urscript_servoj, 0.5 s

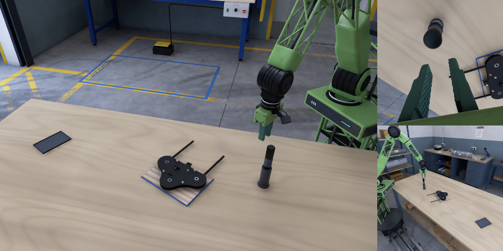R joints -15 29 120 0 31 85, 691 177 228, 0 0 -100, 94 35 0, 27. Torso joints 640. Base. Camera 1321 862 923, -34 -74 -59, -91 42 0
servoj([-0.2704, 0.5111, 2.0871, 0.0023, 0.5434, 1.4835])
rq_move(188)
set_torso([0.640])
set_base([0.000, 0.000, 0.0000])

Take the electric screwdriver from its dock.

servoj([-0.2706, 0.5113, 2.0867, 0.0005, 0.5439, 1.4859])
set_base([-0.031, 0.025, 0.0003])
